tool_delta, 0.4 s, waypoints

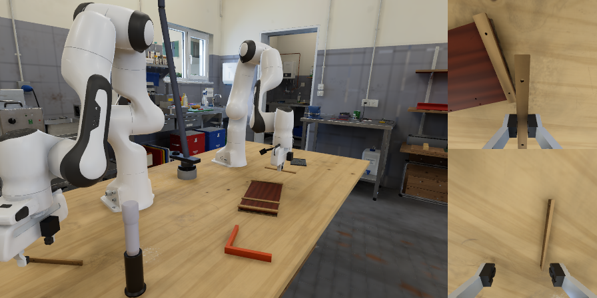R -437 390 551, 0 100 0, 6 0 100, 68. L 280 374 1194, 0 100 1, 50 -1 86, 12. Camera 464, 1 23 97, 100 -2 0

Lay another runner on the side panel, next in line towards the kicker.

R500500500500500500500 L505360514501500478490
